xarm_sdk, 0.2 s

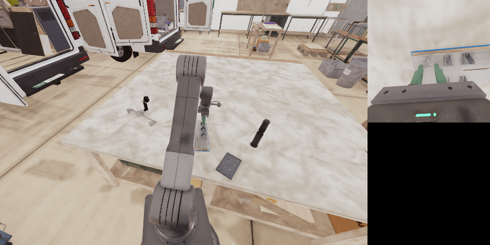R 626 -246 70, 0 0 -100, -98 18 0, 28. Base. Camera -85 -12 736, 72 -10 -68, -13 -99 0
arm.set_servo_cartesian([626.1, -246.1, 70.4, -180.0, 0.0, -100.3])
arm.set_gripper_position(219)
base.move(0.0, 0.0, 0.0)

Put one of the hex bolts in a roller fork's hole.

arm.set_servo_cartesian([618.2, -247.0, 76.2, -180.0, -1.2, -101.0])
arm.set_gripper_position(126)
base.move(0.1, 0.2, 0.0)
